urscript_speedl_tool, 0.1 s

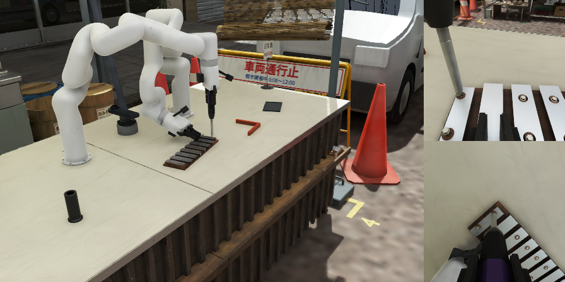R -22 551 1685, 1 100 -1, 36 -1 -93, 28. L -102 715 1672, 85 37 -38, -40 0 -91, 13. Camera 757, -1 41 91, 100 3 0

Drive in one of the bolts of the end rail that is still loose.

speedl(in_tool([0.001, -0.007, 0.010, 0.00, 0.00, 0.00]), a=5) # right
rq_move(255) # right
speedl(in_tool([0.000, 0.000, 0.000, 0.00, 0.00, 0.00]), a=5) # left
rq_move(218) # left
